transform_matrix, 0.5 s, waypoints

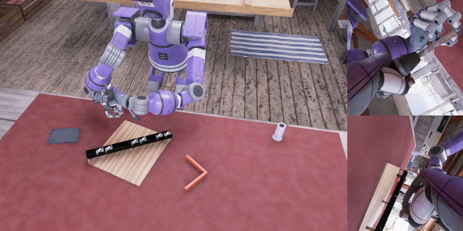R 487 -142 79, 89 38 -26, -39 92 0, 0, tips 17 39 107, 19 50 108, 7 45 65, -10 42 57. L 521 -192 218, 40 -91 -9, 91 41 -4, 0, tips 36 -63 103, 20 -36 70, 5 -35 69, -9 -32 65. Base. Camera 1408 366 1082, -70 -16 -70, -21 98 -1
right matrix: -0.236 -0.389 0.890 0.487 -0.099 0.921 0.376 -0.142 -0.967 0.001 -0.256 0.079; gripper: 0.000; thumb: 0.017 0.039 0.107; index: 0.019 0.050 0.108; middle: 0.007 0.045 0.065; ring: -0.010 0.042 0.057
left matrix: -0.073 0.913 0.400 0.521 0.064 0.405 -0.912 -0.192 -0.995 -0.041 -0.088 0.218; gripper: 0.000; thumb: 0.036 -0.063 0.103; index: 0.020 -0.036 0.070; middle: 0.005 -0.035 0.069; ring: -0.009 -0.032 0.065
base: 0.000 0.000 0.000

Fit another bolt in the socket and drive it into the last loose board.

right thumb: 0.018 0.042 0.106; index: 0.020 0.046 0.104; ring: -0.010 0.042 0.058
left matrix: -0.076 0.913 0.401 0.522 0.071 0.406 -0.911 -0.190 -0.995 -0.041 -0.096 0.216; thumb: 0.034 -0.066 0.102; index: 0.022 -0.044 0.058; middle: 0.006 -0.044 0.058; ring: -0.011 -0.043 0.052
